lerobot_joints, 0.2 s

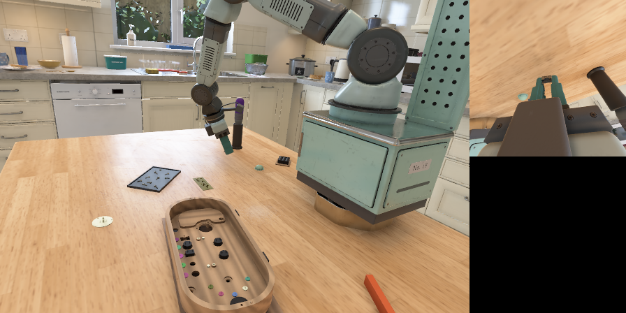R joints 48 60 -15 103 -13 34 -28, 141 -430 42, -42 2 -91, -28 -95 11, 17. Camera 606 414 370, -47 -81 -35, -87 48 7
{"j1.pos": 48.3, "j2.pos": 59.7, "j3.pos": -15.1, "j4.pos": 103.2, "j5.pos": -13.3, "j6.pos": 33.5, "j7.pos": -28.1, "grip.pos": 18}

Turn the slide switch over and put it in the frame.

{"j1.pos": 59.6, "j2.pos": 52.7, "j3.pos": -8.1, "j4.pos": 117.1, "j5.pos": -8.9, "j6.pos": 7.3, "j7.pos": -28.9, "grip.pos": 15}
